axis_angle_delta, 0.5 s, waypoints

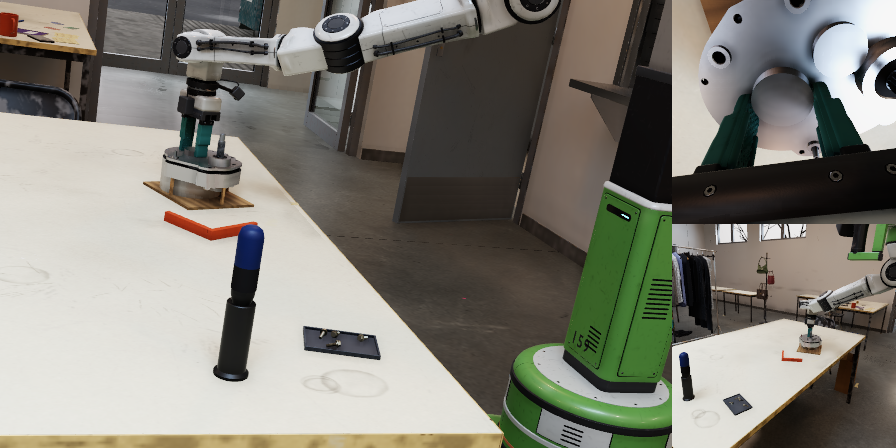R 873 -339 102, 1 1 -100, -42 91 0, 48. Base. Camera 1245 1670 553, -33 -90 -27, -94 29 17

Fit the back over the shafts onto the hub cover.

position: 0.1 0.2 0.2; rotation: 0.36 -0.93 0.01 1.4; gripper: 3.8
base: 0.0 0.0 0.0
